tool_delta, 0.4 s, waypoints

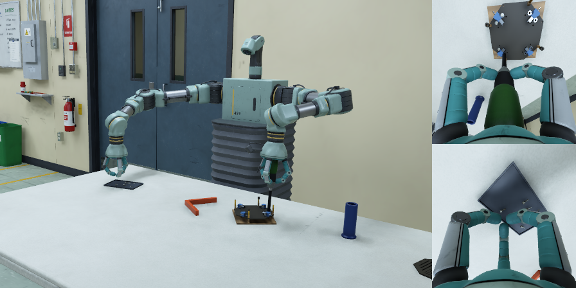R -427 493 1800, 0 100 1, 100 0 -3, 10, tips 0 -13 132, 11 6 132, -11 6 133. L 206 400 1426, -6 100 -6, -51 2 86, 23, tips 0 20 131, 15 -11 131, -19 -8 132. Base. Camera 538, 1 18 98, 100 -3 0

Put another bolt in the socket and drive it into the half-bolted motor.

R500500500500500500501t500500500i500500500m500501499 L499499499499500500485t500486490i479512482m524511481 B500500500
